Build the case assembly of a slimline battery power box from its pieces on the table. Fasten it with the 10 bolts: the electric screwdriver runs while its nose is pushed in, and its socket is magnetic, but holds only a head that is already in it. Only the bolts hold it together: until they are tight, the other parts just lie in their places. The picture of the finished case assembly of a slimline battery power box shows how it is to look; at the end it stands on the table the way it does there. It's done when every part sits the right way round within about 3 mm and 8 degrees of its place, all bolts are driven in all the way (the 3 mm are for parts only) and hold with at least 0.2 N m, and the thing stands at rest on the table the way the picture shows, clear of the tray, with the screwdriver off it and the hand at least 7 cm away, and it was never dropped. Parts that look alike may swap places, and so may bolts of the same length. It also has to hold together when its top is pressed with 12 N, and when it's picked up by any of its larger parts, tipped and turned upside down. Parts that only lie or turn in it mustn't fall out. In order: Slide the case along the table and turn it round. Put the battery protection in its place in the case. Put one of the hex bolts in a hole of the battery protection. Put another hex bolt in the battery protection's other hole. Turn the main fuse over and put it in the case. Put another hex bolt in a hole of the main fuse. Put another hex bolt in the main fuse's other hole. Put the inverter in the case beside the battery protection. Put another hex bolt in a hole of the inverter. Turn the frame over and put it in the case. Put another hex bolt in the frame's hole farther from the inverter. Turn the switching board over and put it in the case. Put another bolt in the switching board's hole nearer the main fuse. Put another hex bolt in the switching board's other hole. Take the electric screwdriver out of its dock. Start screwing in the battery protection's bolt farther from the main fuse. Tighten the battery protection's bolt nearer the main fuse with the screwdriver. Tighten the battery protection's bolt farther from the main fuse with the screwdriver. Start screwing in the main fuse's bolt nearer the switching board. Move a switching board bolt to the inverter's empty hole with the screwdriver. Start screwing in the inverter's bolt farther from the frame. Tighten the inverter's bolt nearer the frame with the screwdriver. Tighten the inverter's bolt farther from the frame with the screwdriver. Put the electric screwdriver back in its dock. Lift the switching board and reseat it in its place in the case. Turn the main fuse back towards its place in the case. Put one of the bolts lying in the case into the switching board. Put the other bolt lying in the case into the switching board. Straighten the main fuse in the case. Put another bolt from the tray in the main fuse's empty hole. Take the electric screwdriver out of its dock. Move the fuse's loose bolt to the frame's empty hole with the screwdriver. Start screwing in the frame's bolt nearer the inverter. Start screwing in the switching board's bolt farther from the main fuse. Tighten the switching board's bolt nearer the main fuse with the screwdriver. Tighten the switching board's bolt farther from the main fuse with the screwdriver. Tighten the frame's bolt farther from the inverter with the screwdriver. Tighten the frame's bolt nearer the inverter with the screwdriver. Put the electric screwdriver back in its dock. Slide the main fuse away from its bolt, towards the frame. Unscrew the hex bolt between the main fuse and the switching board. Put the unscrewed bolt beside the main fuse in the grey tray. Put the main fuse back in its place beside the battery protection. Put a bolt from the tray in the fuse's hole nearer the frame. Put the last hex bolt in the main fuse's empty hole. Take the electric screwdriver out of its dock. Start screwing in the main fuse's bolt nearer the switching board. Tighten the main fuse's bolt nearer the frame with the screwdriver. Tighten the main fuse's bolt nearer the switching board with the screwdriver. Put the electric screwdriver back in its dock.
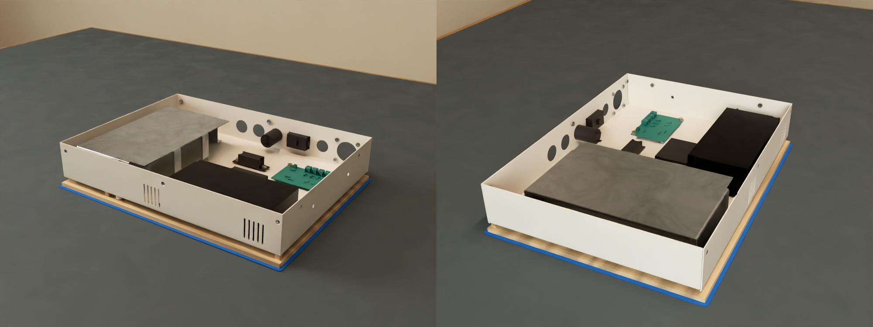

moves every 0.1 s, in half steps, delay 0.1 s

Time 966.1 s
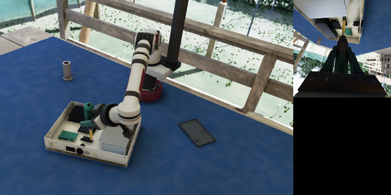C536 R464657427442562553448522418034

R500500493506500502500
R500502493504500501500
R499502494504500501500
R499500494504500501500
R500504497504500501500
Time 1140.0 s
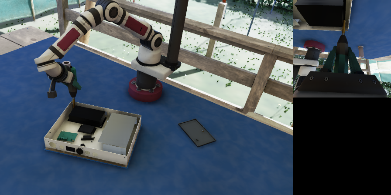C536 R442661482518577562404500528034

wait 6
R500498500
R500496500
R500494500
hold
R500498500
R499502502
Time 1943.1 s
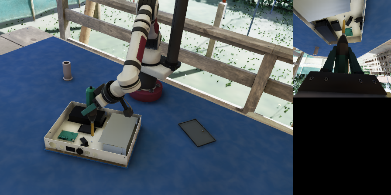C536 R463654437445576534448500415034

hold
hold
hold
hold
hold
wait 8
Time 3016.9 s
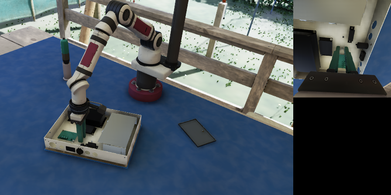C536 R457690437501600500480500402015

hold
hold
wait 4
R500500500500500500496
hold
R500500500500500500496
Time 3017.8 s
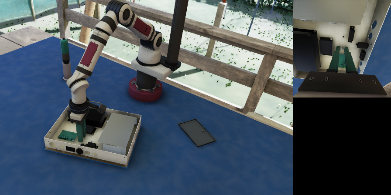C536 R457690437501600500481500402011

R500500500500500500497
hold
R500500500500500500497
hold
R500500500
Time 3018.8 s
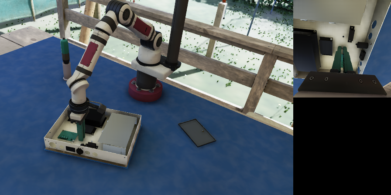C536 R457690437501600500480500402005

hold
hold
hold
hold
hold
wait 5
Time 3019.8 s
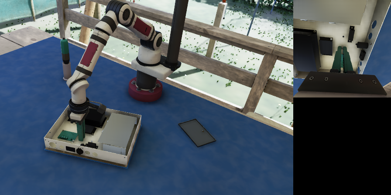C536 R457690437501600500481500402005

hold
hold
hold
hold
hold
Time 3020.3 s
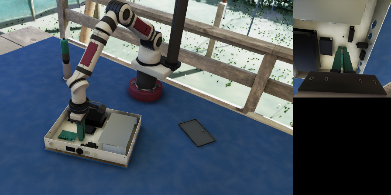C536 R457690437501600500480500402005

hold
hold
hold
hold
hold
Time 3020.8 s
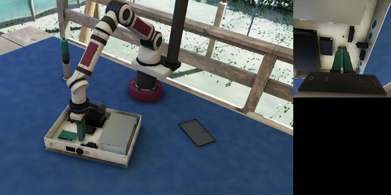C536 R457690437501600500480500402005

hold
hold
hold
hold
hold
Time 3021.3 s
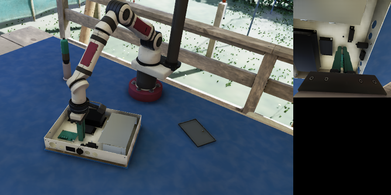C536 R457690437501600500480500402005

hold
hold
hold
hold
hold
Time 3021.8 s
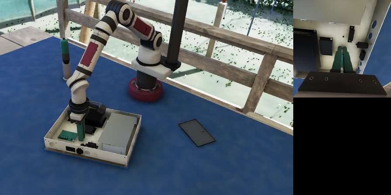C536 R457690437501600500480500402005

hold
hold
hold
hold
hold
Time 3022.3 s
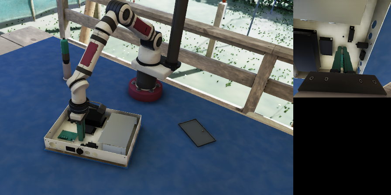C536 R457690437501600500481500402005

hold
hold
hold
hold
hold
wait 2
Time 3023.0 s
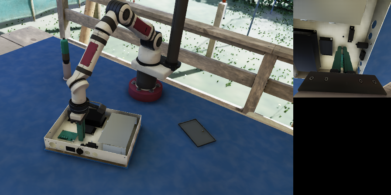C536 R457690437501600500480500402005

R500500500500492500500
R500500500500474500500
R500500500500450500500
R500502500500426500500
R500500500498412499500
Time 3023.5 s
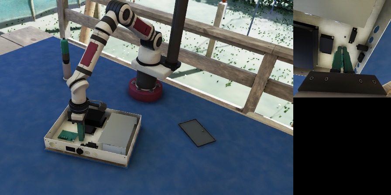C536 R457690437501600500500500400005

R500500500498408499500
R500500500500408500500
R500500500500408500500
R500500500500408500500
R500500500499406502500
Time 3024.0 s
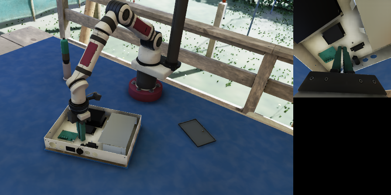C536 R457690437502600501575499434005

R500500500499406502500
R498500499500408500500
R498500499500408500500
R500502500499406502500
R500502500499408502500
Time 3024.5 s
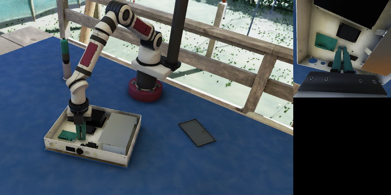C536 R457690437501600502599498516005

R500500500500408500500
R500500500500406500500
R499500502498406499500
R499502502498408499500
R500502500499408502500
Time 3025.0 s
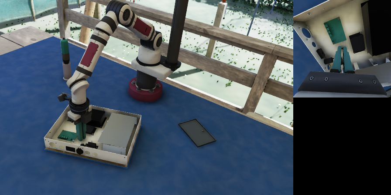C536 R457690437500600502551498586005

R500502500499416502500
R500502500500434500500
R500502500500456500500
hold
R500502500500496500500
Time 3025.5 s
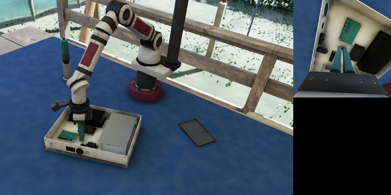C536 R456690437499600501487499599005

hold
hold
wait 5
R500500500
hold
R498498499
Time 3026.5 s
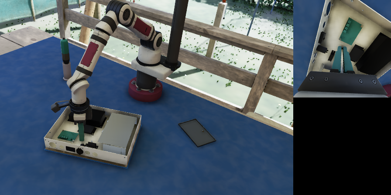C536 R456690437499600501484499599005

hold
hold
R498496499
hold
hold
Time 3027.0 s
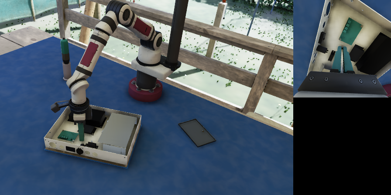C536 R456690437500600502485498599005

hold
hold
hold
hold
hold
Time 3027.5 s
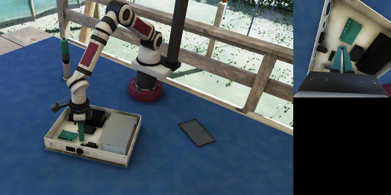C536 R456690437500600502485498599005

hold
hold
hold
hold
hold
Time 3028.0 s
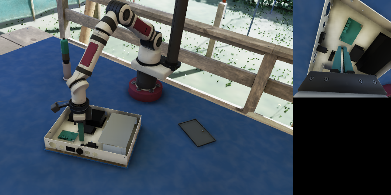C536 R456690437500600502485498599005

hold
hold
hold
hold
hold
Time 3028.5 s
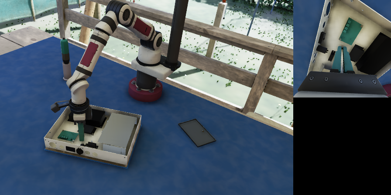C536 R456690437500600502485498599005

hold
hold
hold
hold
hold
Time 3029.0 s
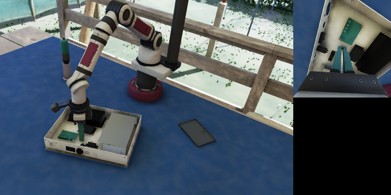C536 R456690437500600502485498599005

hold
hold
hold
hold
hold
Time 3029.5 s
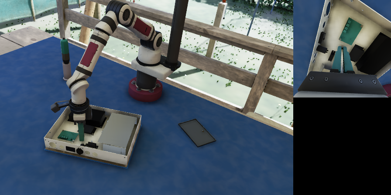C536 R456690437500600502485498599005

hold
hold
hold
hold
hold
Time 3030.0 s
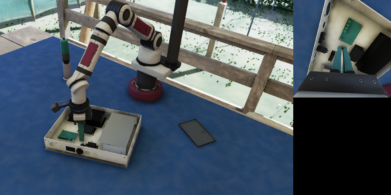C536 R456690437500600502485498599005

hold
hold
hold
hold
hold
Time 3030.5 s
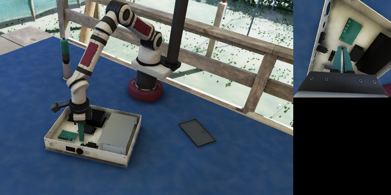C536 R456690437500600502485498599005

hold
hold
hold
hold
hold
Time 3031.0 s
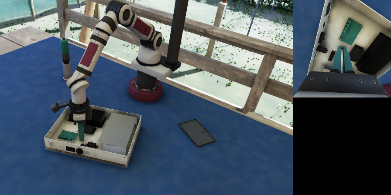C536 R456690437500600502485498599005

hold
hold
hold
hold
R500500500
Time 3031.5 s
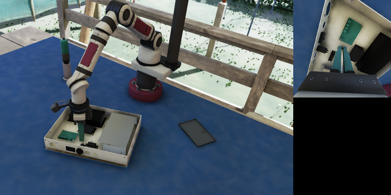C536 R456690437500600502485498599005

R500500500499500502515
R500500500499500502507
hold
hold
hold
